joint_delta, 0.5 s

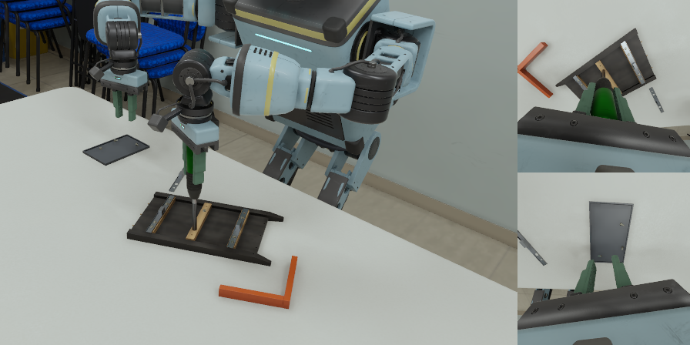R joints 119 66 -92 124 -93 87 -138, 423 -300 863, 0 0 -100, 27 -96 0, 30. L joints 124 22 -90 79 94 -92 38, 580 103 920, -1 0 -100, -33 -94 0, 31. Torso joints 363. Base. Camera 1243 747 1461, -70 -51 -50, -62 78 8

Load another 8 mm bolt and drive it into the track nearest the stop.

R500500500500500500500499 L501500499502496501502469
